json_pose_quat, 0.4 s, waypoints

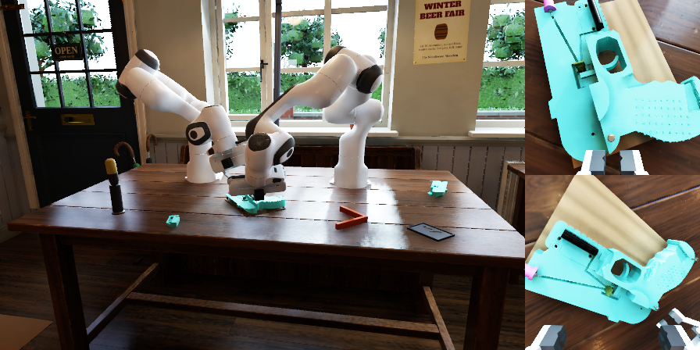R 397 -71 120, 2 35 -94, 29 90 34, 74. L 494 21 70, -56 -18 -81, -34 94 3, 11. Camera 1712 312 474, -95 -21 -25, -21 98 -2
{"right": {"position": [0.397, -0.071, 0.120], "rotation": [0.015, -0.145, -0.973, -0.177], "gripper": 0.074}, "left": {"position": [0.494, 0.021, 0.070], "rotation": [0.307, 0.168, -0.936, 0.041], "gripper": 0.011}}

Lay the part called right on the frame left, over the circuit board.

{"left": {"position": [0.517, 0.067, 0.094], "rotation": [0.294, 0.224, -0.928, 0.045]}}
